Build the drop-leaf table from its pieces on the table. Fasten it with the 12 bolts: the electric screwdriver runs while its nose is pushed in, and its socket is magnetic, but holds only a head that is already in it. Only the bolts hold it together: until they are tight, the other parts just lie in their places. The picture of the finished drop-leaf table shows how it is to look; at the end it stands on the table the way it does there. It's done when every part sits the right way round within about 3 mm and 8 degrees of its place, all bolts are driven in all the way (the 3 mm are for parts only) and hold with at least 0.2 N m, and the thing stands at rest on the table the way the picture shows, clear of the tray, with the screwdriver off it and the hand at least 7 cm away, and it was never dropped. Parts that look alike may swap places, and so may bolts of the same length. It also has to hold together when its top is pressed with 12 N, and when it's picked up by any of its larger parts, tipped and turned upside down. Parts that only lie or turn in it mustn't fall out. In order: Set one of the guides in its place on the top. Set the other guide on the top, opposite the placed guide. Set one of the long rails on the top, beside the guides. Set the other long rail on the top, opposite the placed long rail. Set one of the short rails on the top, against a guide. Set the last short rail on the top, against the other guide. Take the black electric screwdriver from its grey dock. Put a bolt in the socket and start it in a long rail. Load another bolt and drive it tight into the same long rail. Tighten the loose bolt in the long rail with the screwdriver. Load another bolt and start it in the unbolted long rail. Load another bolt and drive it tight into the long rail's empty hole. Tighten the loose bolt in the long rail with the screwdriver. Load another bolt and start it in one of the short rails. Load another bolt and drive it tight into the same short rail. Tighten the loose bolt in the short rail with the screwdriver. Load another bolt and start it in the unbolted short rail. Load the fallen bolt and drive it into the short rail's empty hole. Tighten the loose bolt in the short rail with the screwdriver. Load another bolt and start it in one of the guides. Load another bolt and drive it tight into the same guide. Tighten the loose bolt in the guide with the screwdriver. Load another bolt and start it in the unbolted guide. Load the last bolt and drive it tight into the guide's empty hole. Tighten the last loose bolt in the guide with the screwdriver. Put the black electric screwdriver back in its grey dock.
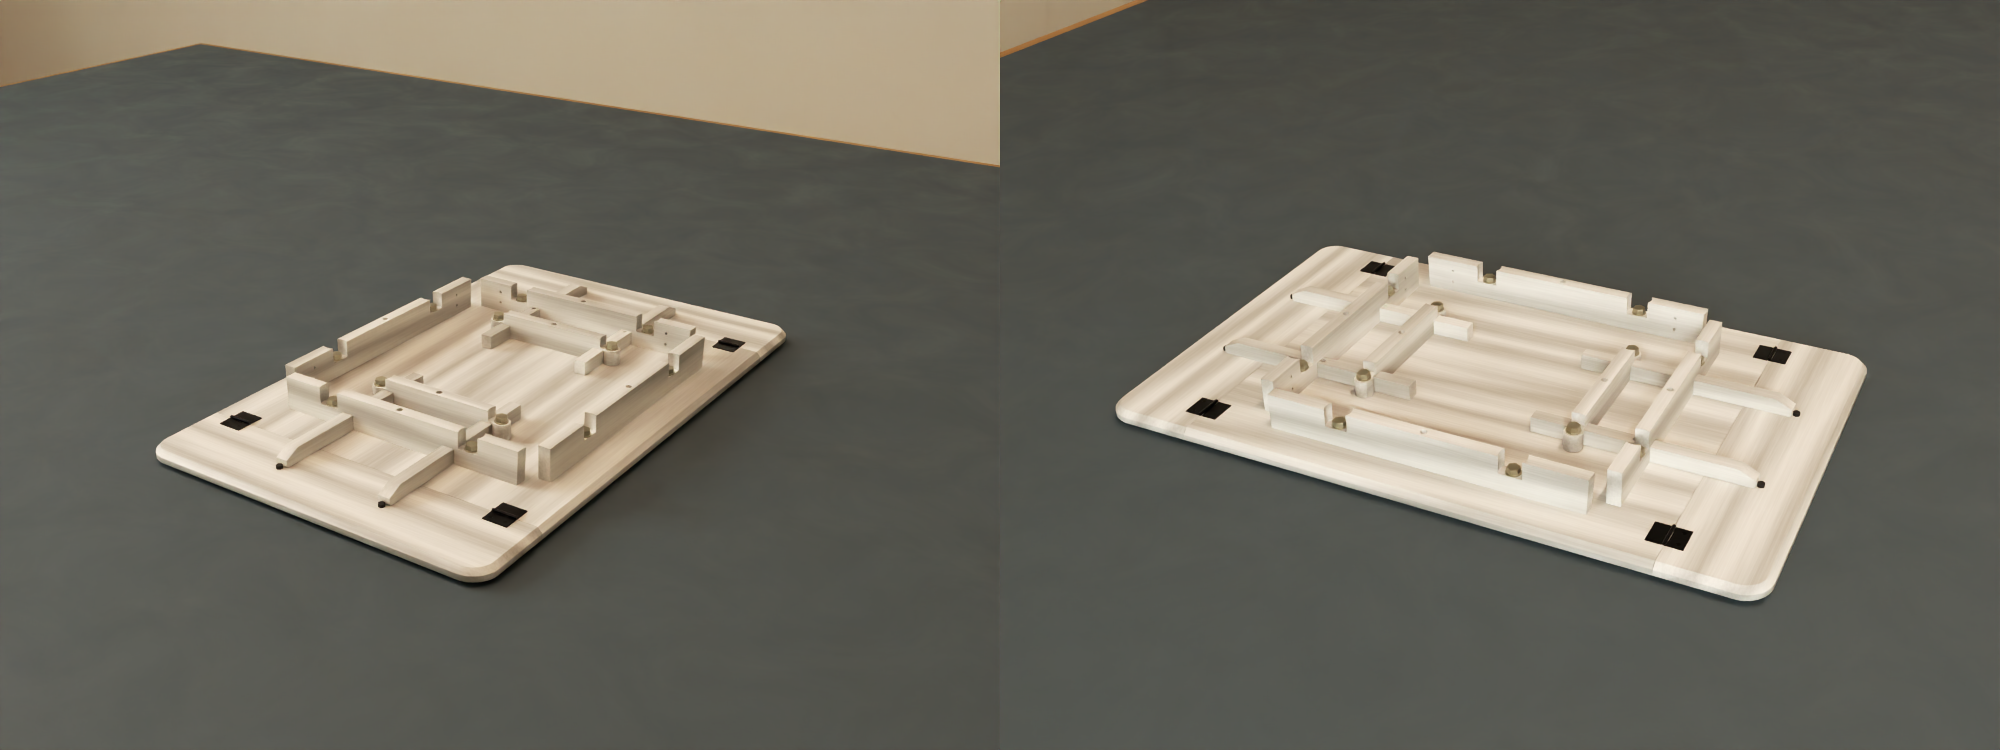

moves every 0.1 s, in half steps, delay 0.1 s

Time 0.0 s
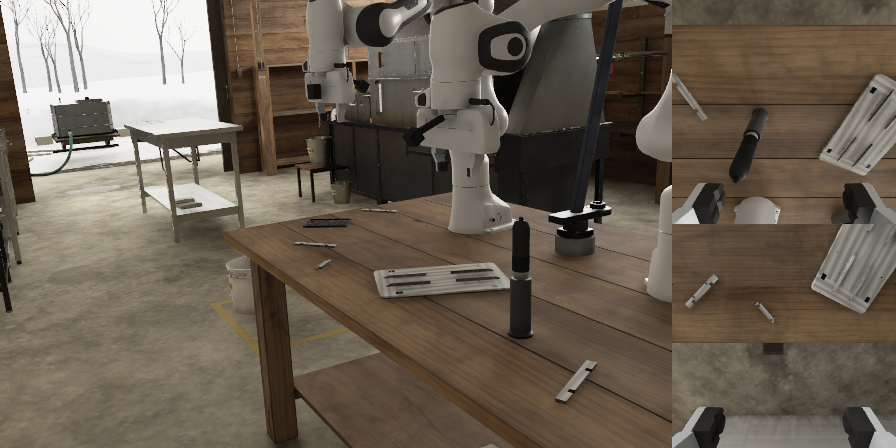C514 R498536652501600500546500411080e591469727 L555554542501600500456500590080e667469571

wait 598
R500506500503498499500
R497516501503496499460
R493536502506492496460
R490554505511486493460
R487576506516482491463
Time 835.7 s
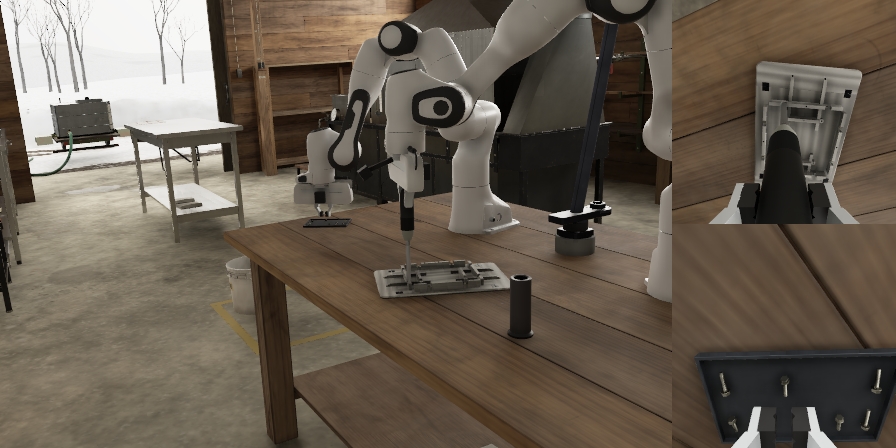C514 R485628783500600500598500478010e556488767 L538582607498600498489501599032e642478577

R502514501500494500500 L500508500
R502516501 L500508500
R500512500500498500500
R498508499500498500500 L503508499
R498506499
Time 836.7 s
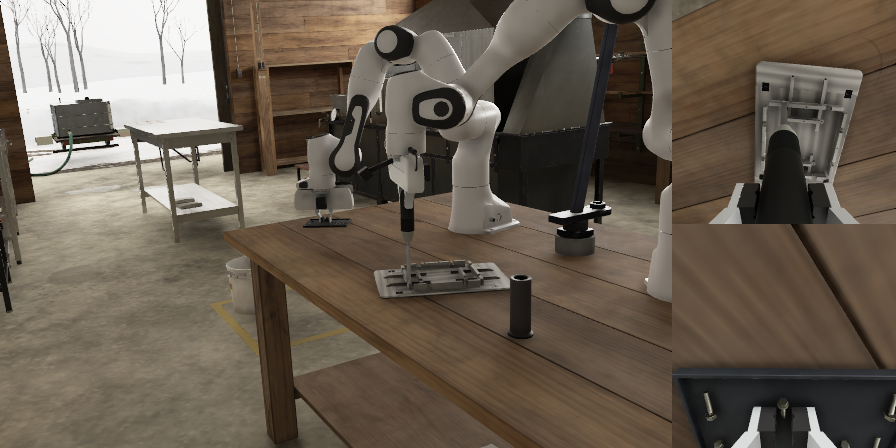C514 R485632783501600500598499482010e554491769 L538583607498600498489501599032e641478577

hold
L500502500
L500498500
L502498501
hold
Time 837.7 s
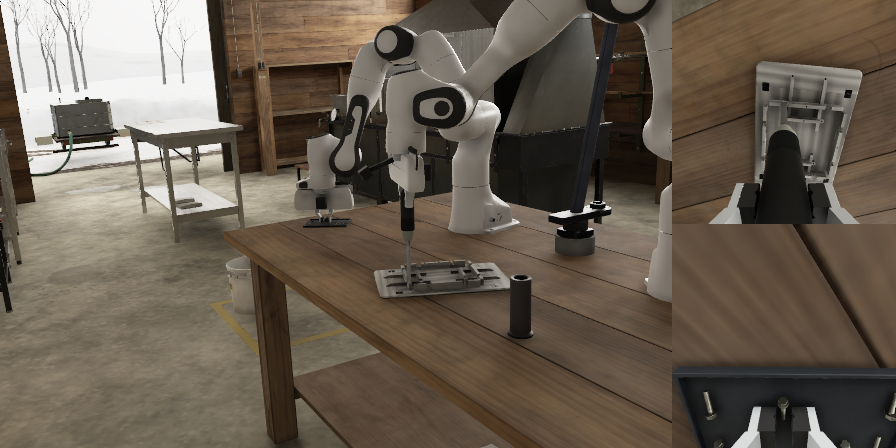C514 R485632783501600500598499482010e554491769 L538582607497600498489501599032e642478577

hold
hold
hold
hold
hold
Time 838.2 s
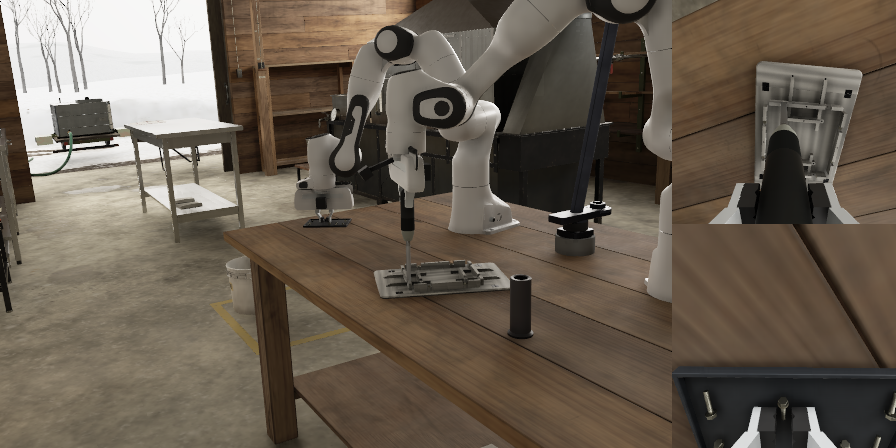C514 R485632783501600500598499482010e554491769 L538582607497600498489501599032e642478577

hold
hold
hold
hold
hold
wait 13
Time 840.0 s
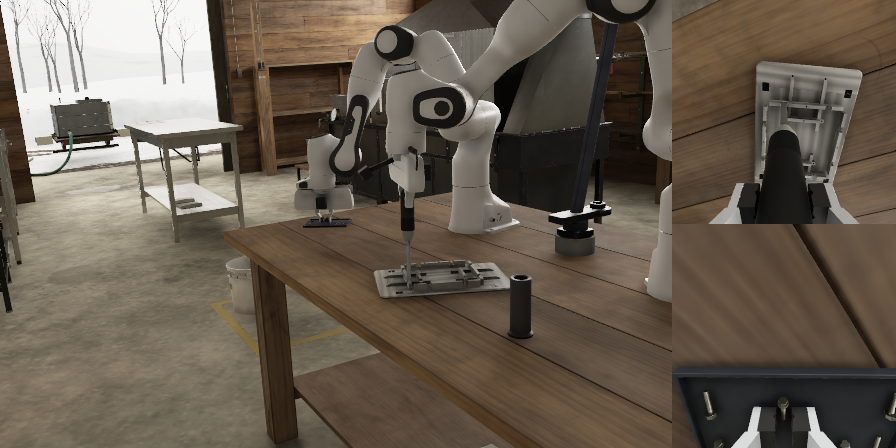C514 R485632783501600500598499482010e554491769 L538582607497600498489501599032e642478577

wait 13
R500500500500500500490
L500494500
L500486500
L500478500
L498474499
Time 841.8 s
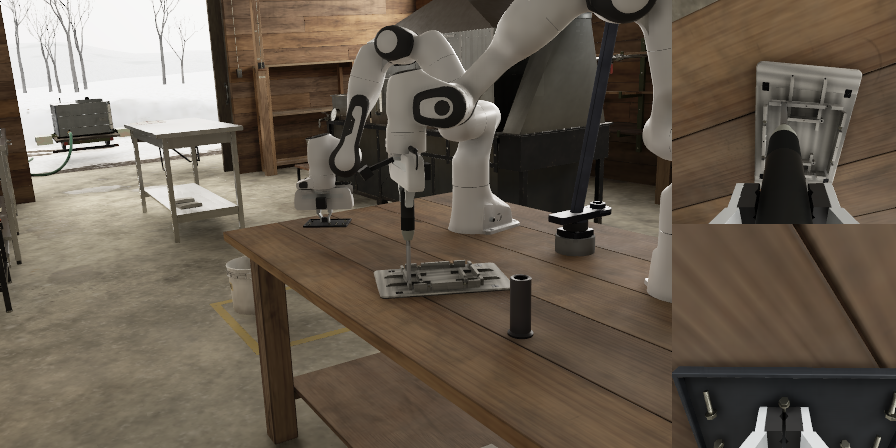C514 R485632783501600500598499482002e554491769 L538581607497600498489501599032e642478577

L498482499
hold
hold
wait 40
R500498500 L500496500
R500492500 L501492503
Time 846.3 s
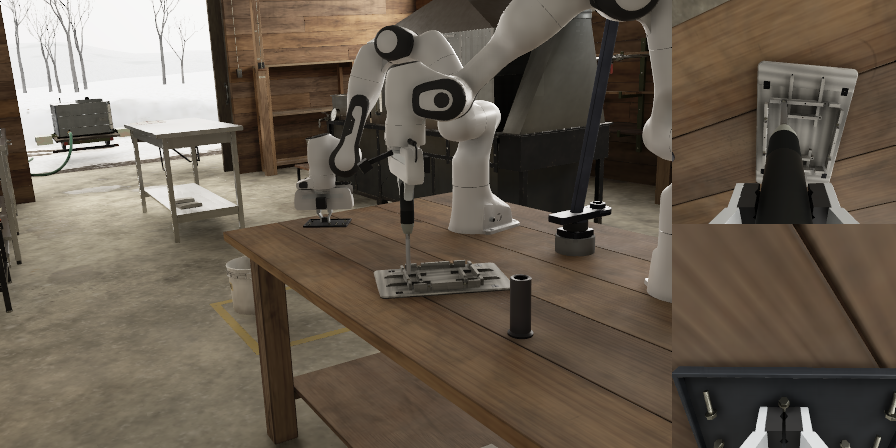C514 R485632783501600500598499482002e554491769 L538578607498600498489501599032e643477577

R500482500 L500486513
R500472500 L497478526
R502464494499506497500 L496470545
R507458481496516494500 L495466566
R516460461491530490500 L494464581
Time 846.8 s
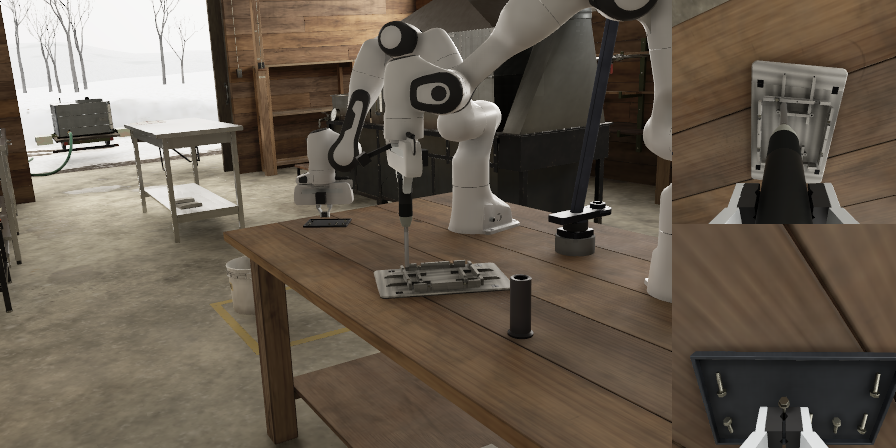C514 R486626782501600499598499480002e557488767 L537574612498600498489501599032e644477579

R525464443486544486500 L492464586
R533470427484556481500 L492464591
R537472418483564477500 L493462593502502501500
R539474412482566474500 L494464592
R541476413481566472500 L493464589
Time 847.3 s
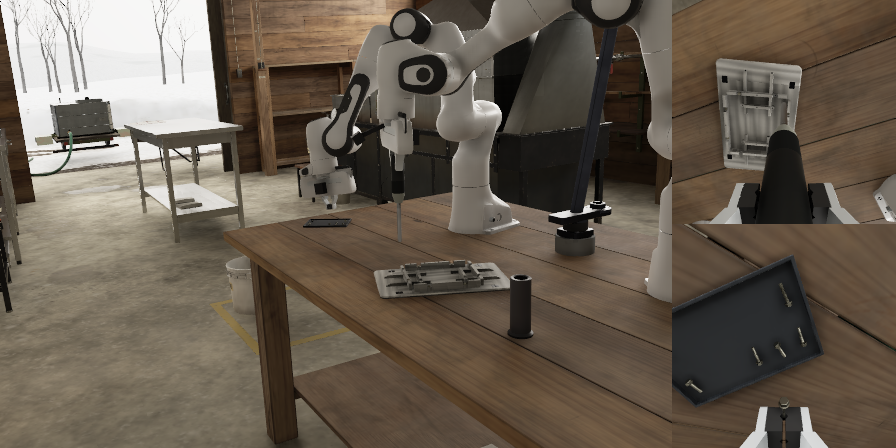C514 R493617767511598485579482442002e564480758 L535565635498600498489502599032e640480584

R541478411481566470500 L493466589
R543478407480564467500 L493464589
R541478406480564467500 L492468585
R540482408479562465500 L493476576502500501500
R540484408479560460500 L495488560
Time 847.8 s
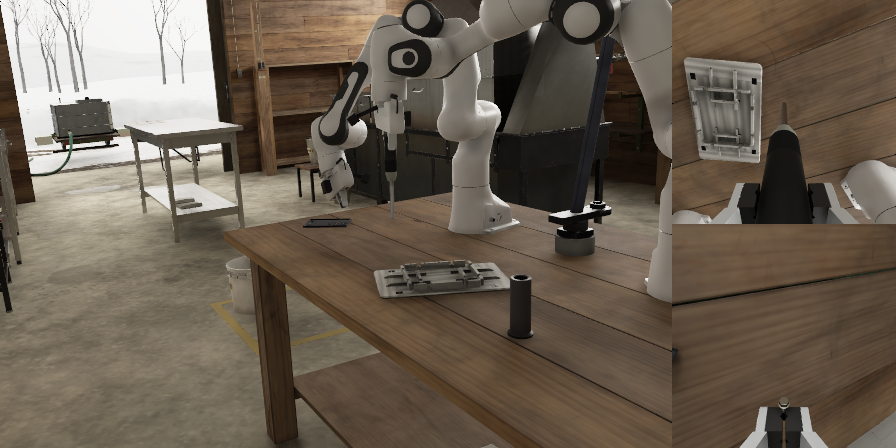C514 R504611743520589459523455414002e569475749 L533555659498600498490501599032e633486592

R540486408477558458500 L496502539
R540486408477554458500e507496492 L499510521
R541486411476552455500 L499512508
R542488409476550450500 L499508502
R541492406474548448500
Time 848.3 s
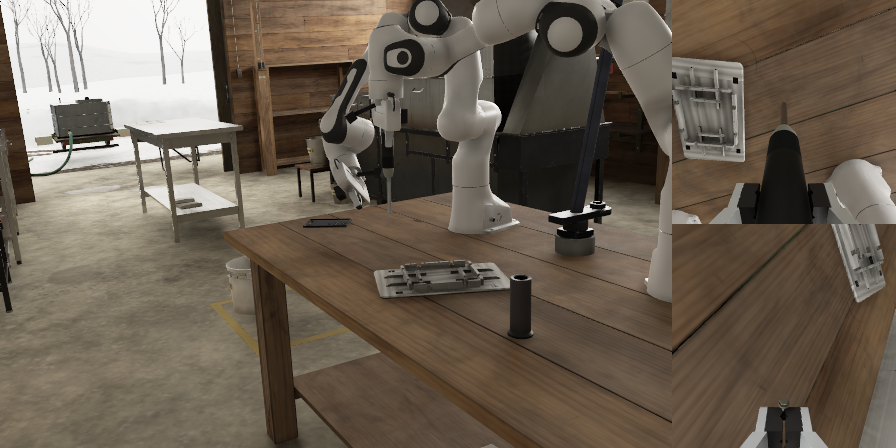C514 R515607718522570432459444428002e572474745 L533556668498600499489501599032e629490596

R539496406471546445500
R539498406470542442500
R537500405468538441500e456526533
R537502405468534441500
R534506408470528444500
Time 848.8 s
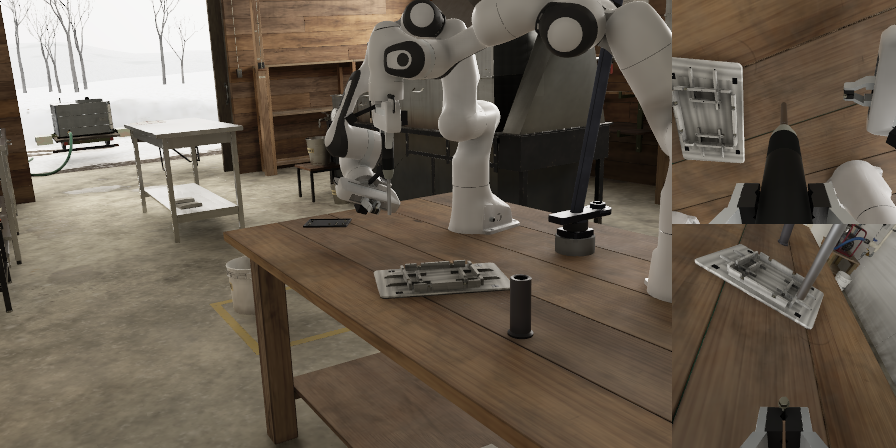C514 R525606693519540410412466467002e565477748 L533557668498600499489501599032e629490596

R529508415473520452500
R523506425479514465500
R517506438489508479500e458536514
R509506452495504490500
R505504468
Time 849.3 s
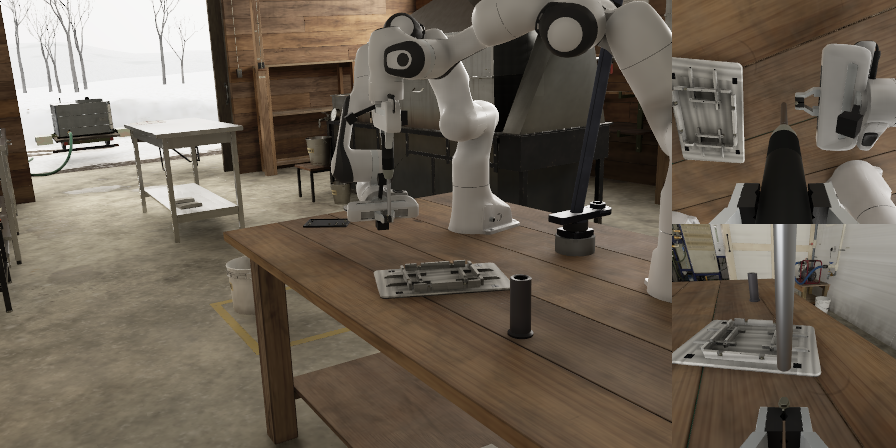C514 R532607672513514402401498487002e550488755 L533557668498600499489501599032e629490596

R502502482
hold
hold
hold
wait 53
L500504500
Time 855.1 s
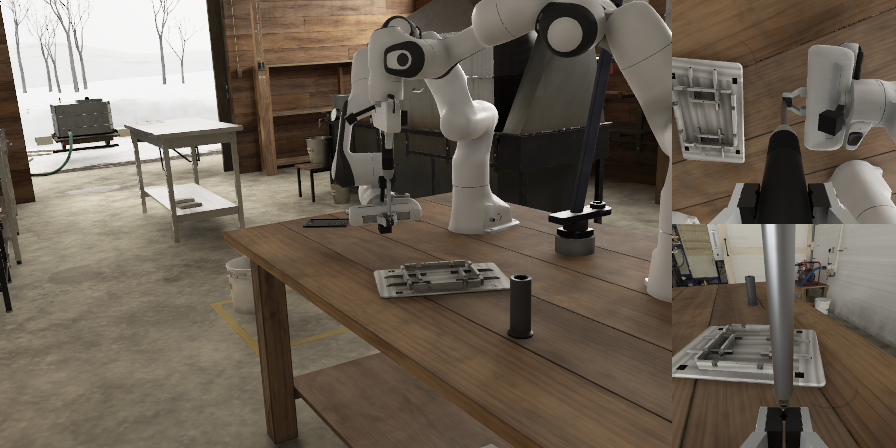C514 R533607667512513402401499488002e548490755 L533557668498600499489501599032e629490596

L500508500
hold
hold
hold
hold
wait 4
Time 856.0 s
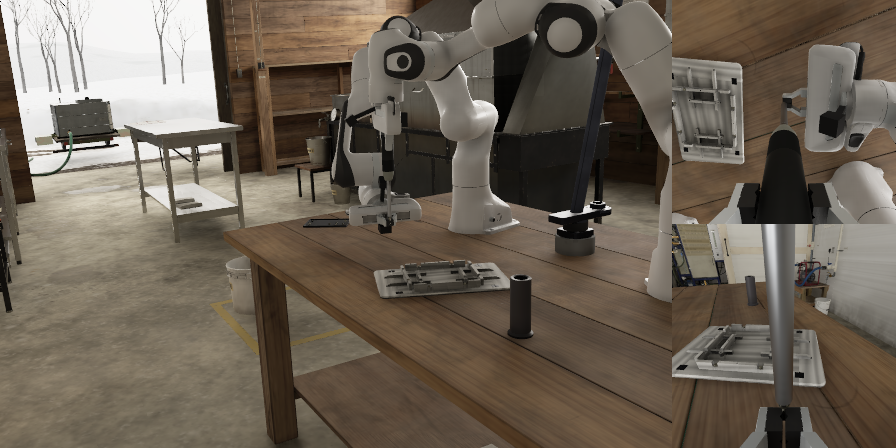C514 R533607667512513402401499488002e548490755 L533558668498600499489501599032e629490596

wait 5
L500502500
L500508500
L500514500
L500516500
L501516498
hold
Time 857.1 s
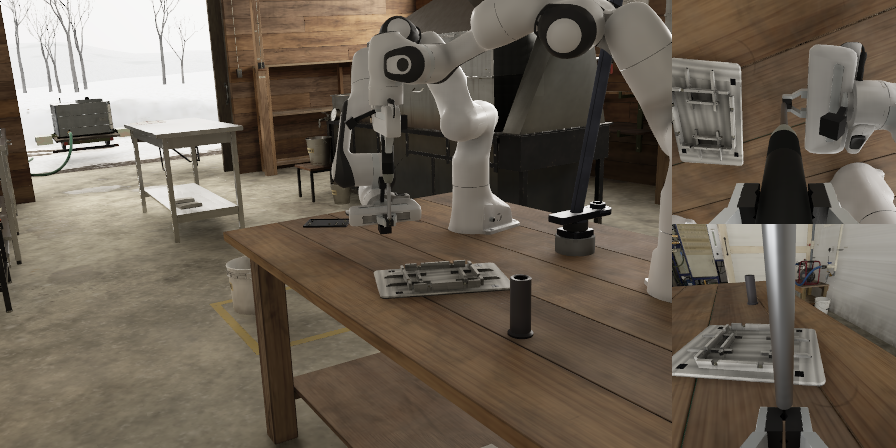C514 R533608667512514402401499488002e548490755 L532560668498600499489500599032e629491596

L501510498
hold
L502506501
L502496501
L500490500
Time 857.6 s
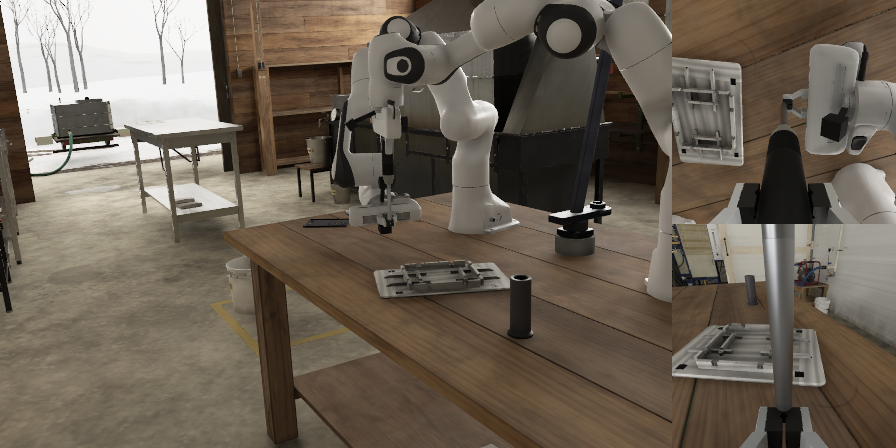C514 R533608667512513402401499488002e548490755 L533560668498600499489501599032e629491596

L500494500
hold
hold
hold
hold
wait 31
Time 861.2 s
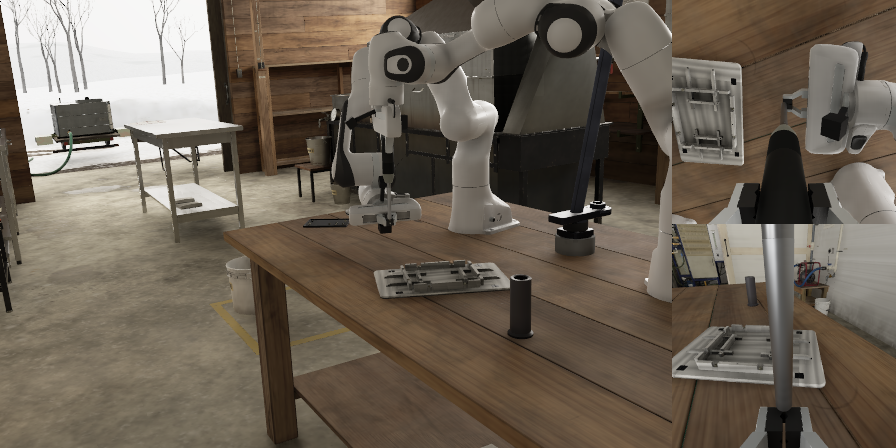C514 R533607667512513402401499488002e548490755 L533559668498600499489501599032e629490596

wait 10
R500502500500500500514
R500502500500500500512
hold
hold
hold
hold
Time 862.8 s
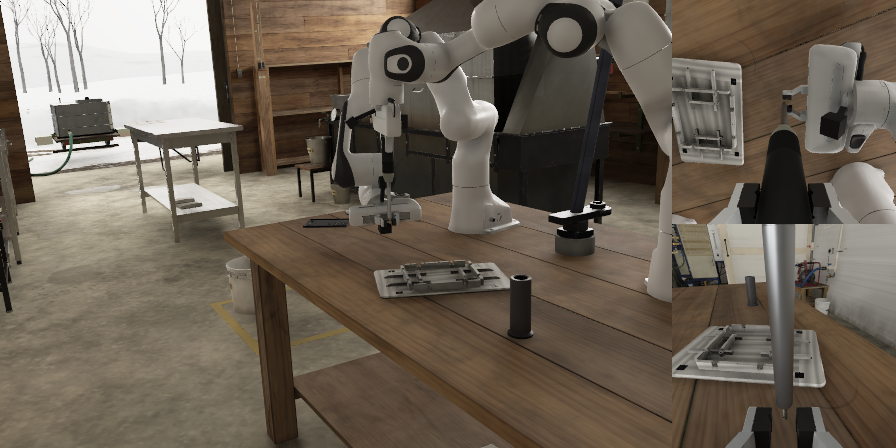C514 R533608667512513402401499488016e548490755 L533559668497600499489501599032e629490596

L500496500
R501500503 L500492500
R500498506 L500486500
R498498516 L500480500
R496498528 L500474500
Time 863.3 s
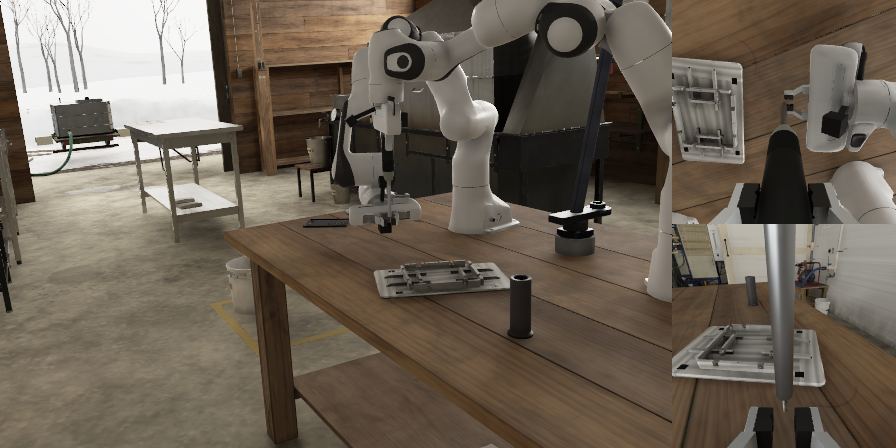C514 R533607668512513402401499488014e548490755 L533557668498600499489501599032e629490596

R490498543504500500500 L500474500
R483500558511500498496 L500478500
R479502569520500497500 L500488500
R471506579529502498500 L499494497
R464510587536502496500 L501500492
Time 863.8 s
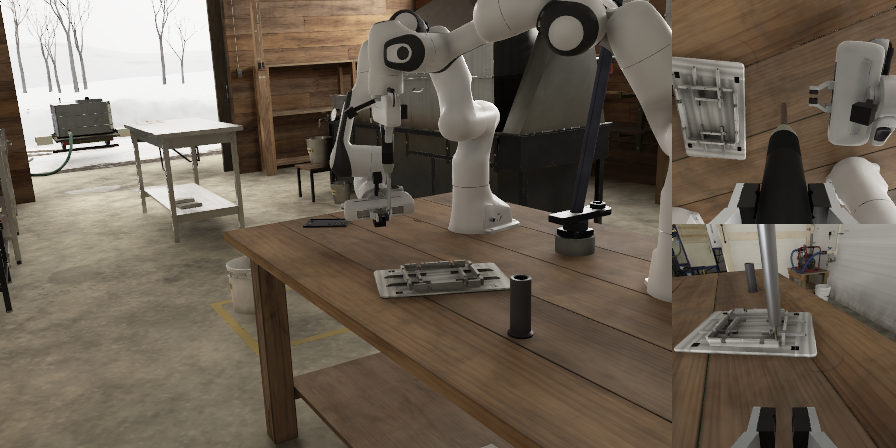C514 R529607683512523404401502488010e555484755 L533553668498600499489501599032e630490596

R460514592538504495500 L502508477
R459514594542504496500 L504516459
R458514595542504496500 L505524440
R458514597542506496500 L506530426
R459514598544506497500 L508534415
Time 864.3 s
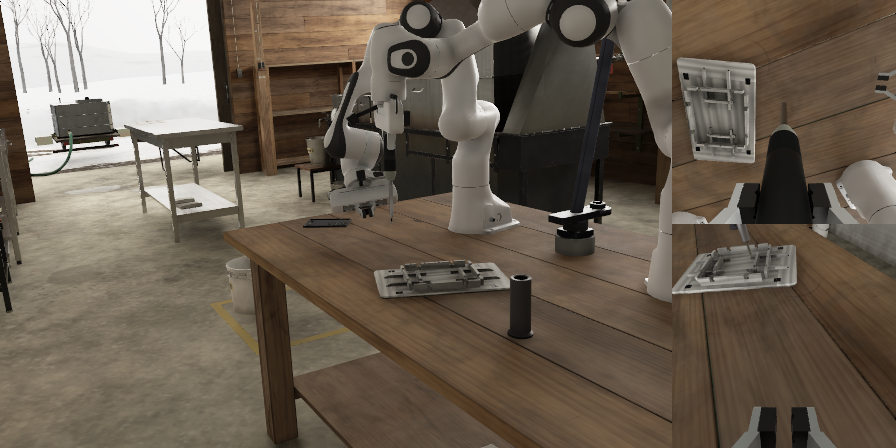C514 R518611708510555417401510494010e565477749 L533557658497600499490500599032e633486592

R458514595543506499500 L509534412
R458514595543508499500 L508534414
R458516595543508499500 L510536416
R458514597543508499500 L509538424
R460512596542510501500e495504513 L507538441498500499500
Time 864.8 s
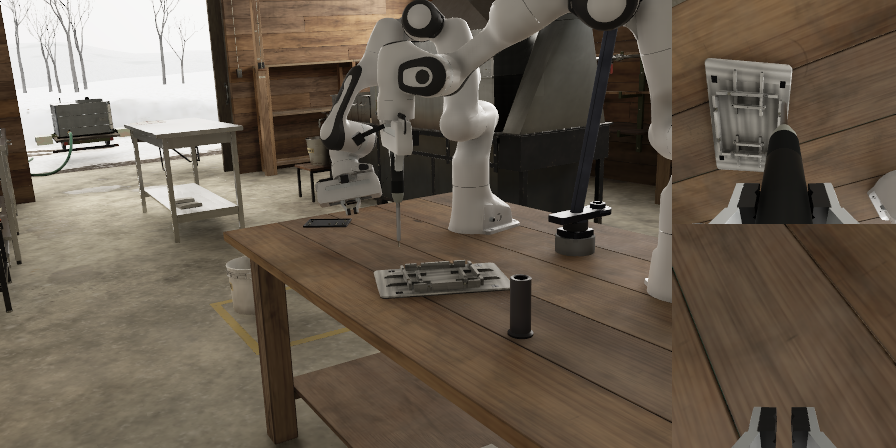C514 R508615734507582443401513505010e568476748 L536567635497600500490500599032e639480584

R458512595544510501500 L504538461
R458512597544510503500 L501534479
R458512597542510503500 L501528492
R458512595542510503500 L503520499
R461516588539510504500 L500510500
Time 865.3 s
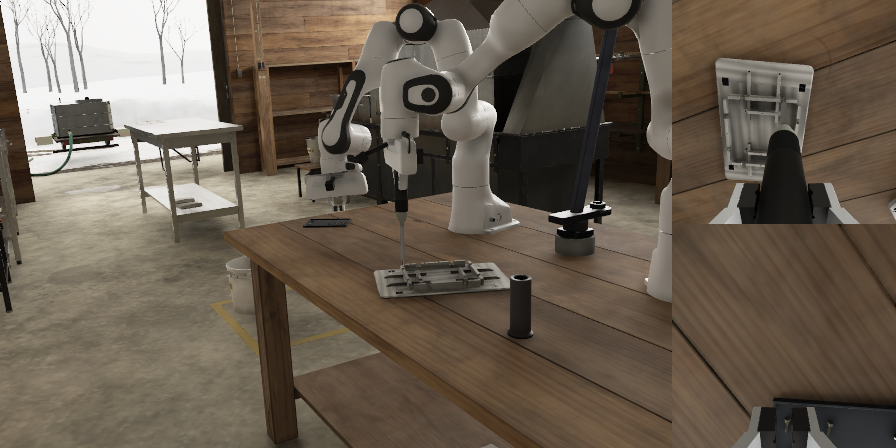C514 R497618760503597477402508519010e565478751 L537576628498600499490501599032e639480582

R467522573532508505500
R476530553524506505500
R486534531516502502500
R493532514
R497526503504500501500
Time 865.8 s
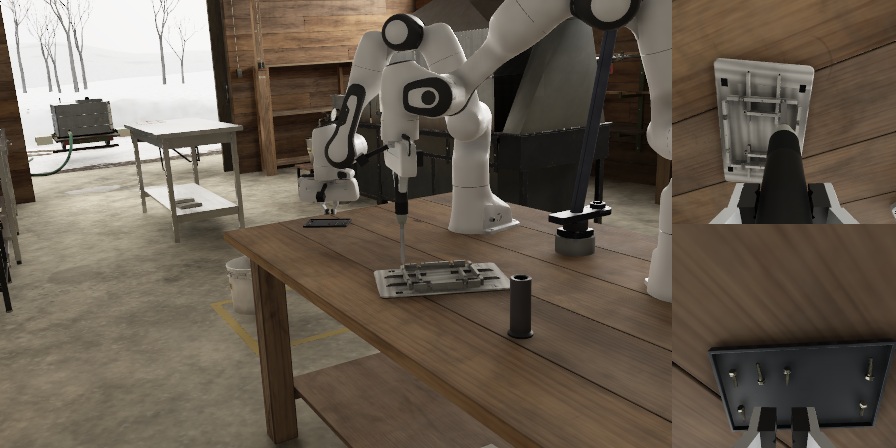C514 R490624775500600499403501525010e556483752 L537577628498600499490501599032e639480582

R498516499
hold
hold
hold
hold
hold
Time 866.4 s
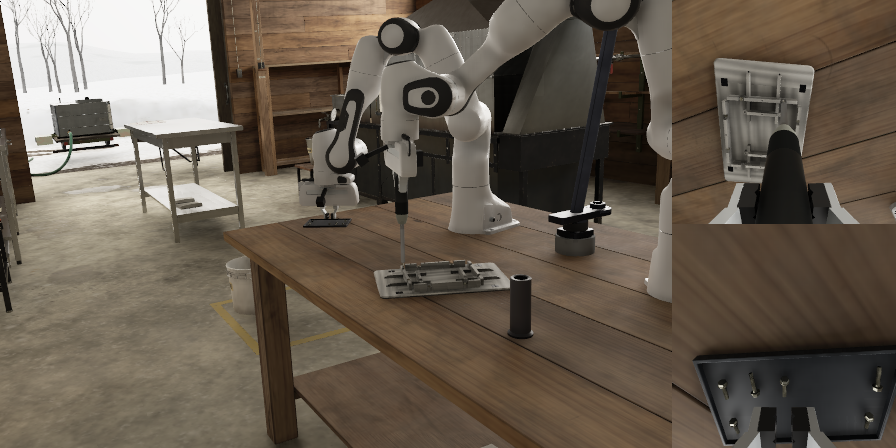C514 R490627775500600500403500525010e553485753 L537577628498600499490501599032e639480582

hold
hold
hold
hold
hold
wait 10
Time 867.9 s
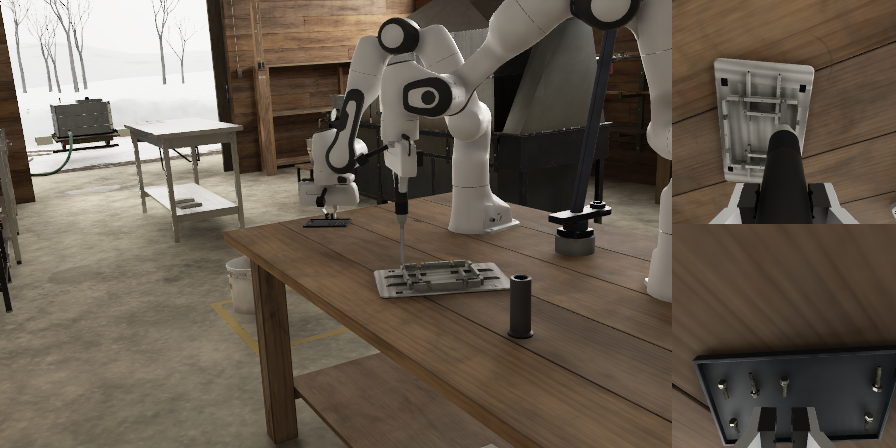C514 R490627775500600500403500525010e553485753 L537577628498600499490501599032e639480582

hold
hold
hold
hold
hold
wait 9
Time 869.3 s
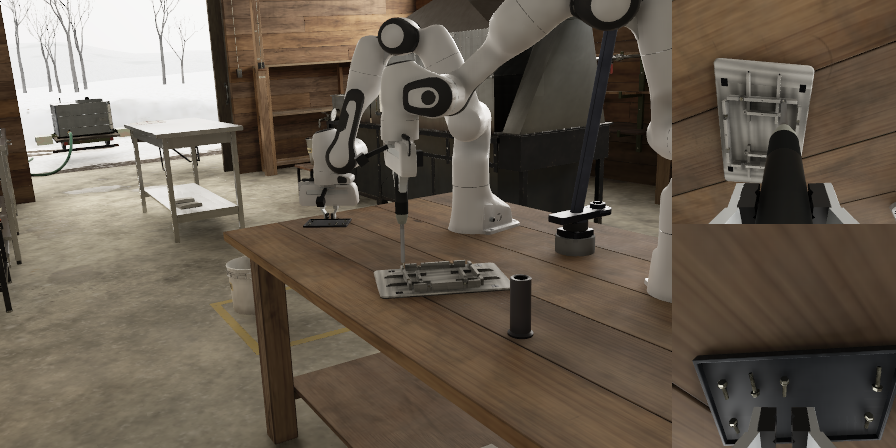C514 R490627775500600500403500525010e553485753 L537577628498600499490501599032e639480582

hold
hold
hold
hold
hold
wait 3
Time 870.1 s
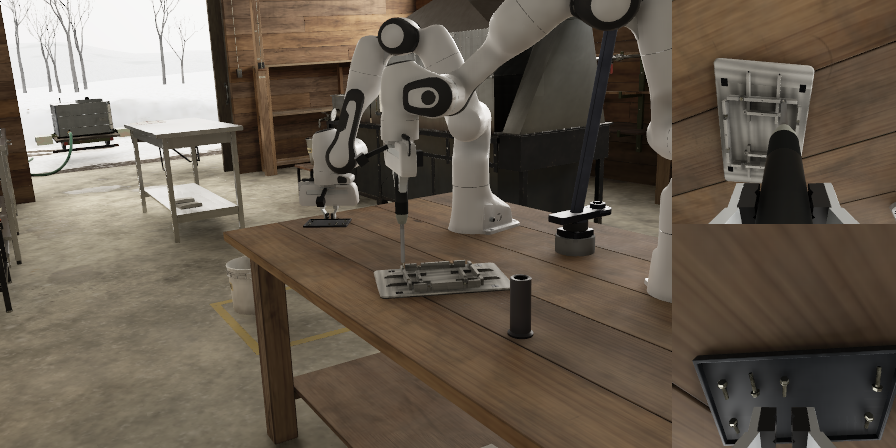C514 R490627775500600500403500525010e553485753 L537577628498600499490501599032e639480582

hold
hold
hold
hold
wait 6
L500500500
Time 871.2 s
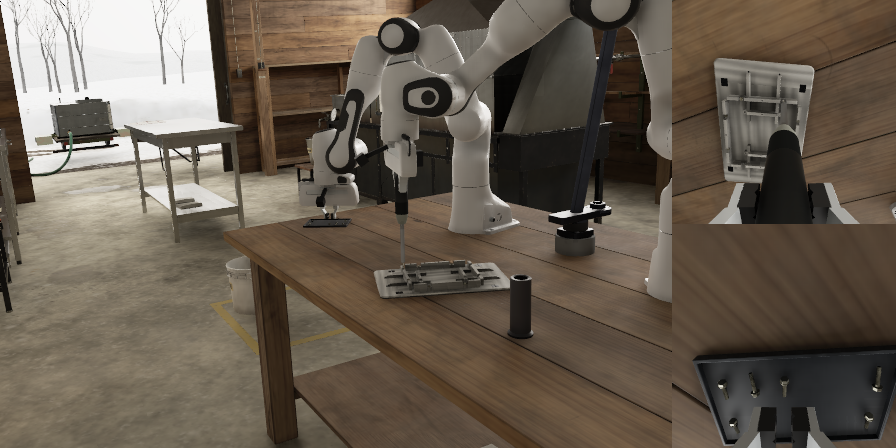C514 R490627775500600500403500525010e553485753 L537577628498600499490501599032e639480582

L501504498
L501510498
L501506498
hold
hold
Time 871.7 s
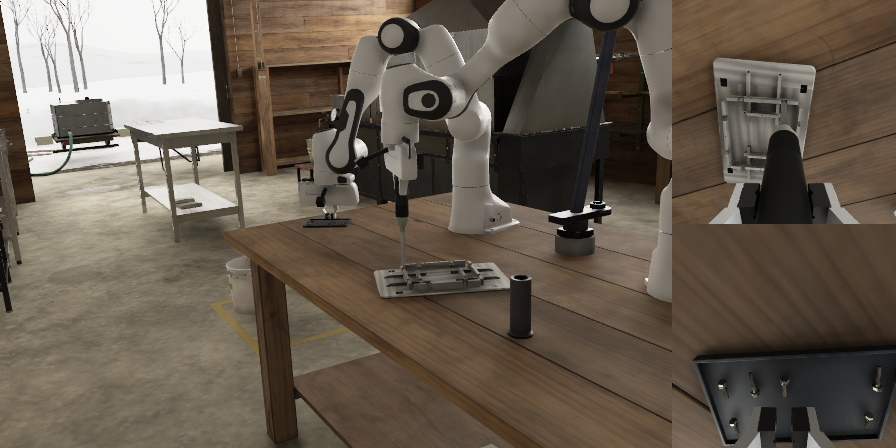C514 R490627775500600500403500525010e553485753 L537579627498600499490501599032e638480582

hold
hold
hold
hold
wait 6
L500502500
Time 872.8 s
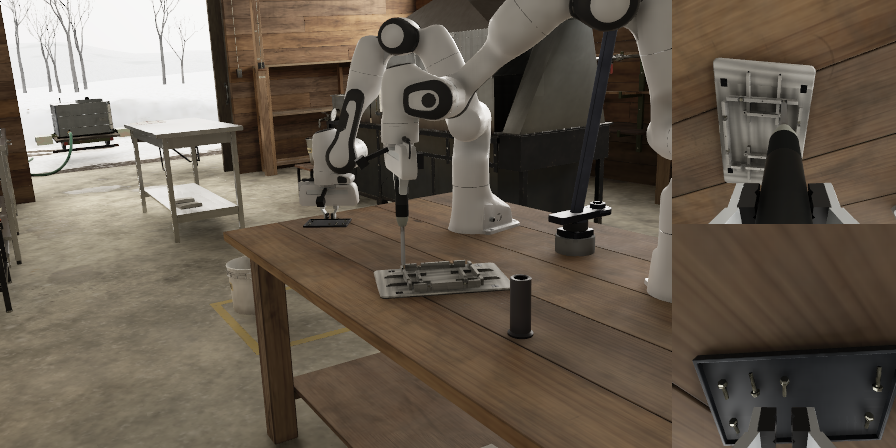C514 R490627775500600500403500525010e553485753 L537579627498600499490501599032e638480582

L500506500
L500508500
hold
L500502500
L502504501
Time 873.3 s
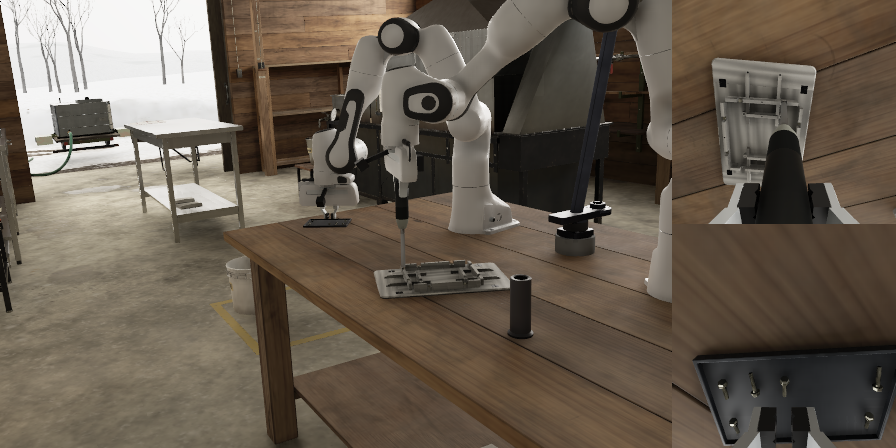C514 R490627775500600500403500525010e553485753 L537580627498600499490501599032e638481582

L503506499
L502504501
L500504500
hold
L500502500
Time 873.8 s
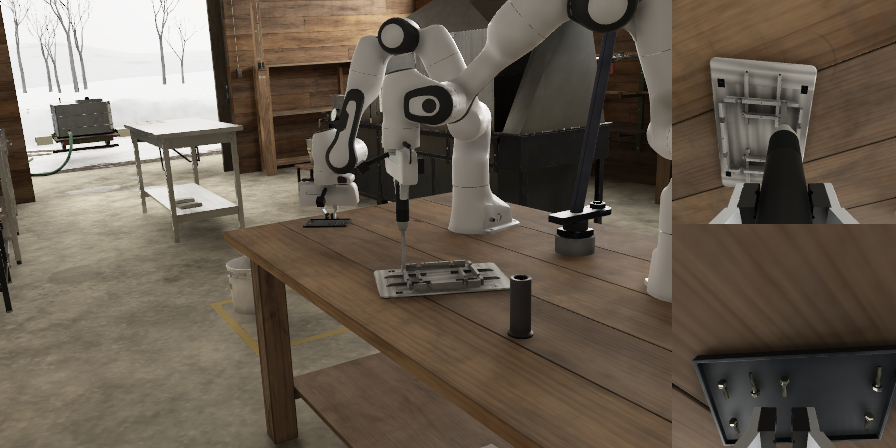C514 R490627775500600500403500525010e553485753 L537582627498600499490501599032e637481582

hold
hold
hold
hold
hold
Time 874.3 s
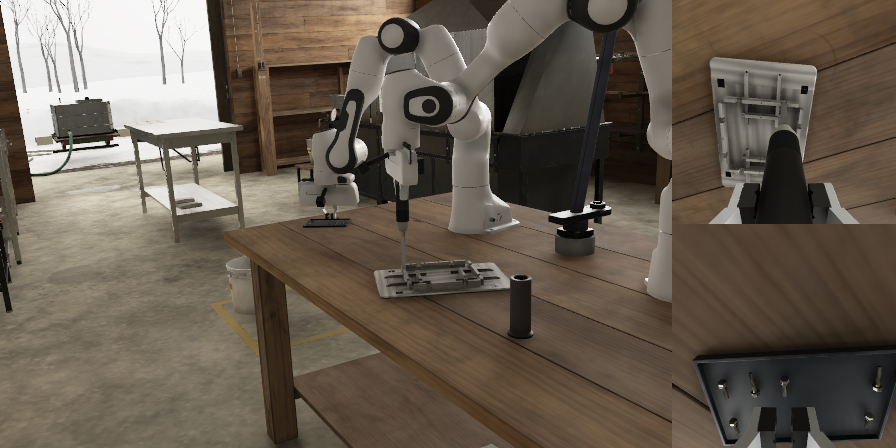C514 R490627775500600500403500525010e553485753 L537582627498600499490501599032e637481582

hold
hold
hold
hold
hold
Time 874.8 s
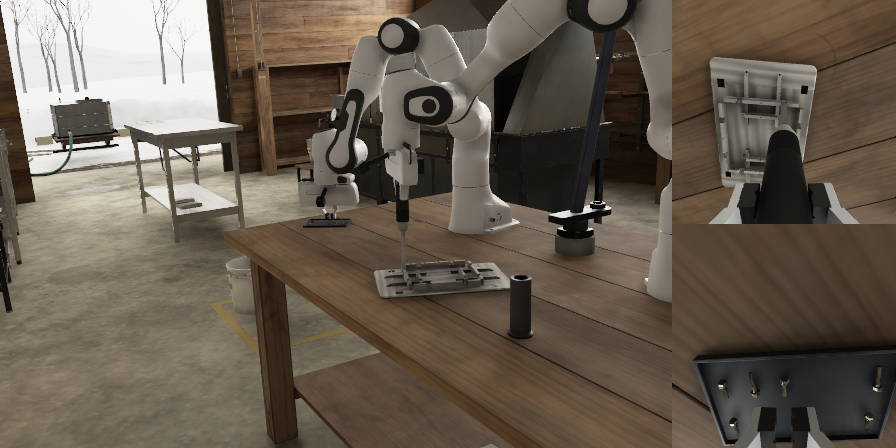C514 R490627775500600500403500525010e553485753 L537582627498600499490501599032e637481582

hold
hold
hold
hold
hold
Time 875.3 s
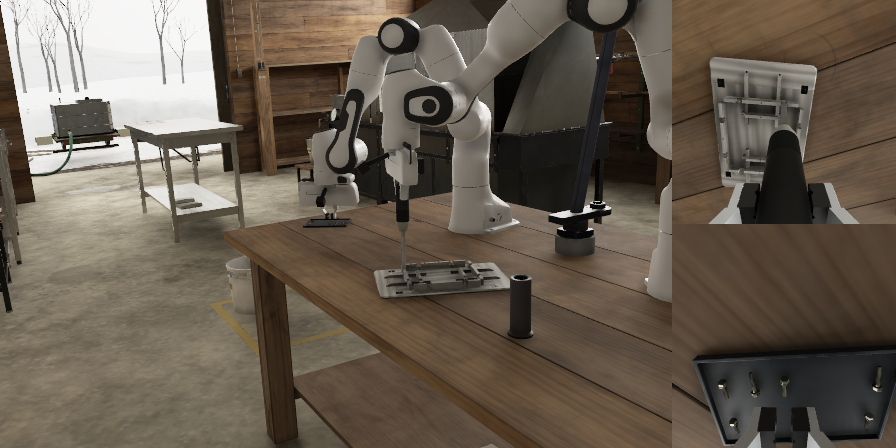C514 R490627775500600500403500525010e553485753 L537582627498600499490501599032e637481582

hold
hold
hold
hold
hold
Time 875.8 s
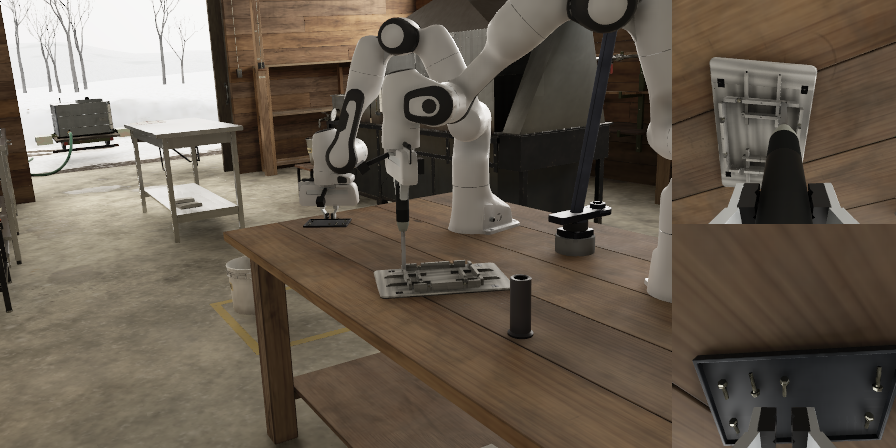C514 R490627775500600500403500525010e553485753 L537582627498600499490501599032e637481582

hold
hold
hold
hold
hold
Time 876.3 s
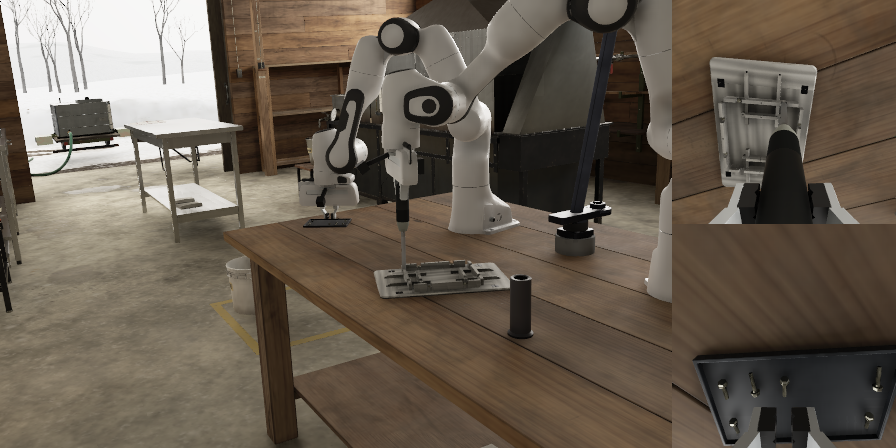C514 R490627775500600500403500525010e553485753 L537582627498600499490501599032e637481582

hold
hold
hold
hold
hold
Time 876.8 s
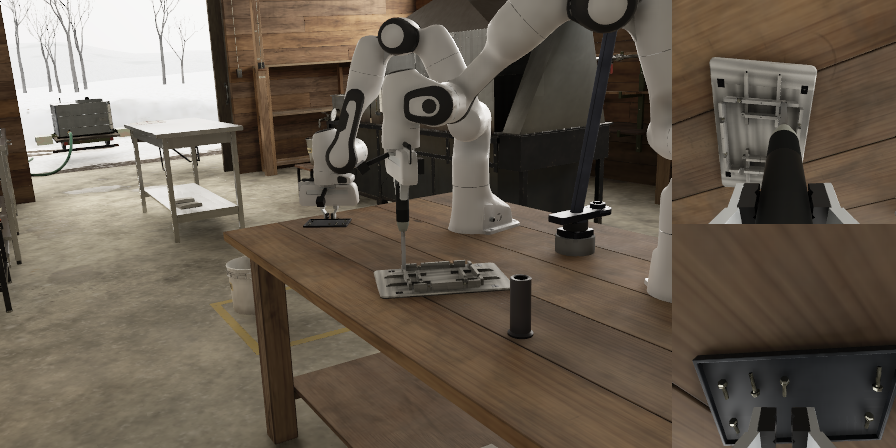C514 R490627775500600500403500525010e553485753 L537582627498600499490501599032e637481582

hold
hold
hold
hold
hold
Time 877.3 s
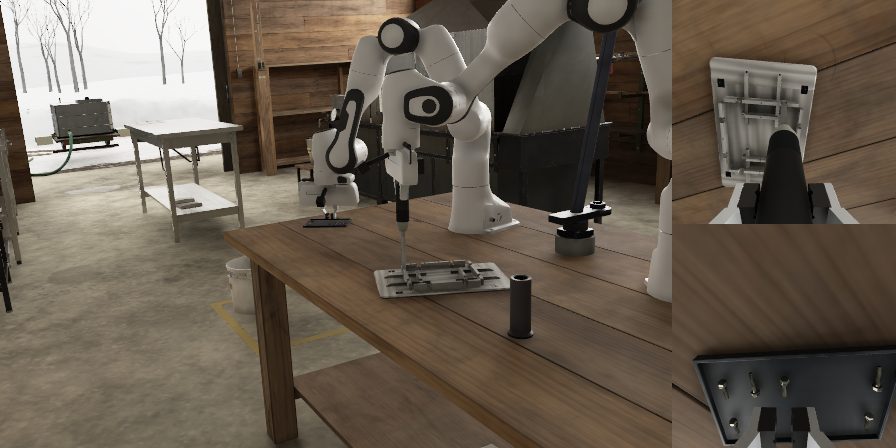C514 R490627775500600500403500525010e553485753 L537582627498600499490501599032e637481582

hold
hold
hold
hold
hold
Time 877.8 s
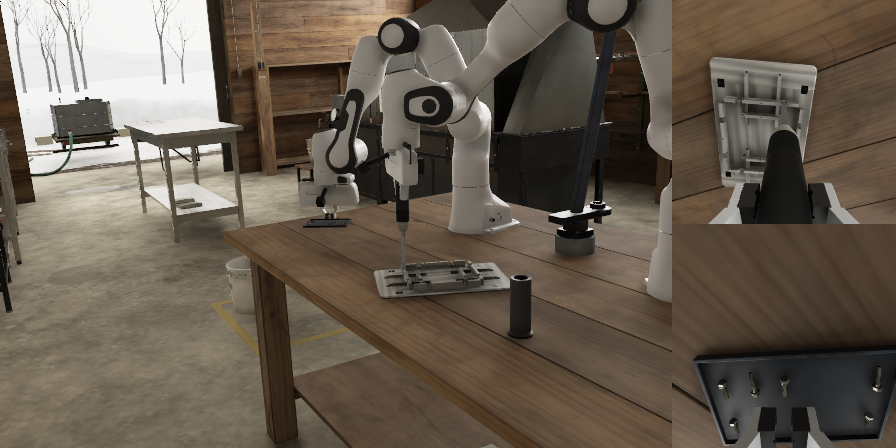C514 R490627775500600500403500525010e553485753 L537582627498600499490501599032e637481582

hold
hold
hold
hold
hold
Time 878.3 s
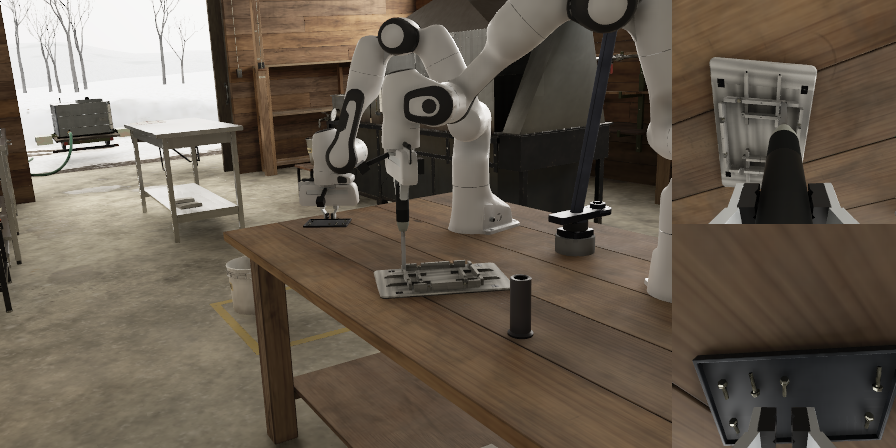C514 R490627775500600500403500525010e553485753 L537582627498600499490501599032e637481582

hold
hold
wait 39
R500506500 L500502500
R500514500 L500504500
R502518501 L500506500
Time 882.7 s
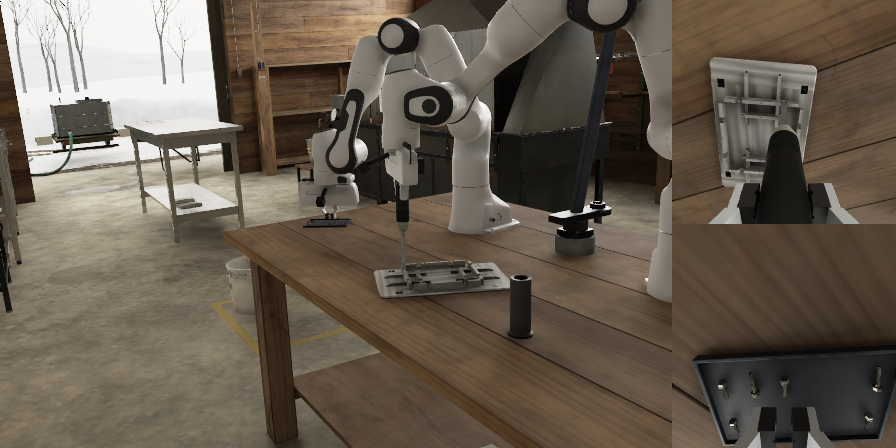C514 R490628775500600500403500525010e553485753 L537582627498600499490501599032e637481582

R501516503 L500508500
R499512502 L500508500
R500508500
hold
R500504500 L501506498
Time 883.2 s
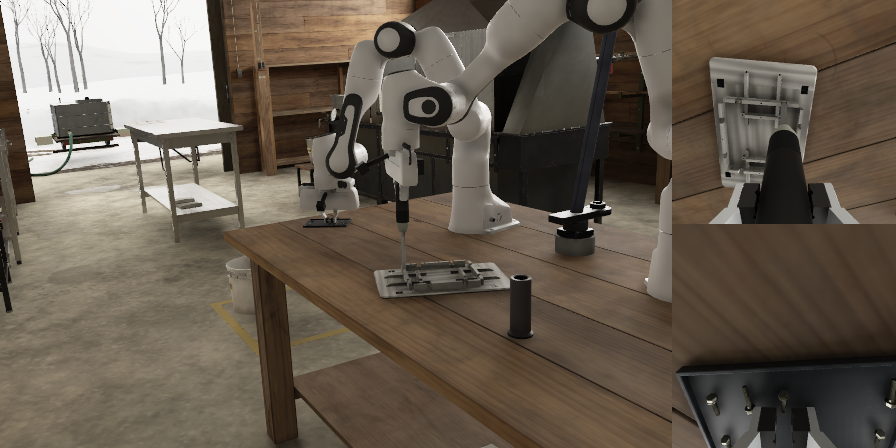C514 R490631775500600500403500525010e550488754 L537583627498600499490501599032e637481582

hold
R500504500
hold
L502506501
hold
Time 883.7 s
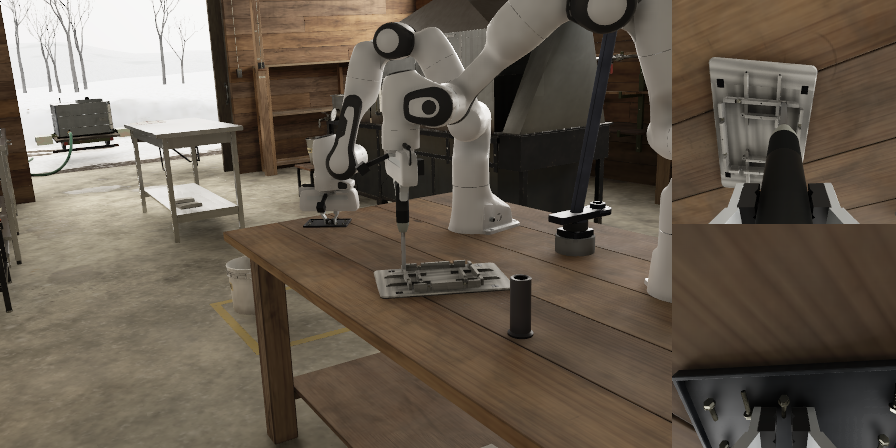C514 R490632775500600500403500525010e550488754 L537583627498600499490501599032e637481582

hold
L501502498
L501498498
hold
L500500500
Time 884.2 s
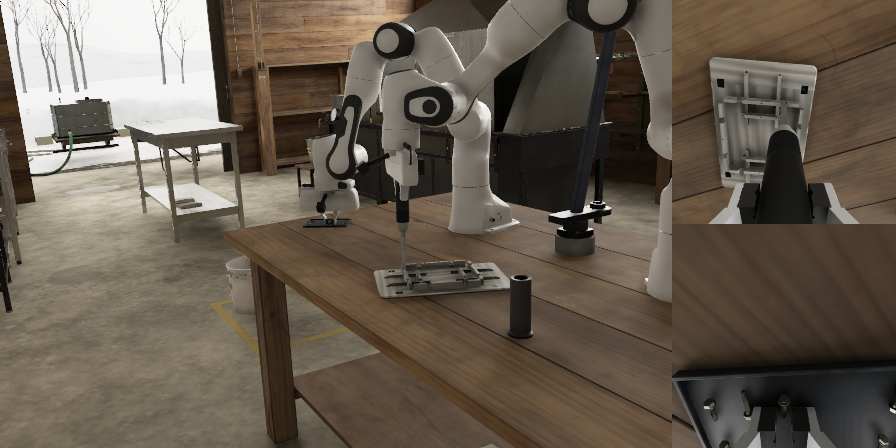C514 R490632775500600500403500525010e550488754 L537582627498600499490501599032e637481582

hold
hold
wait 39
R500500500500500500490
L500502500
L500504500
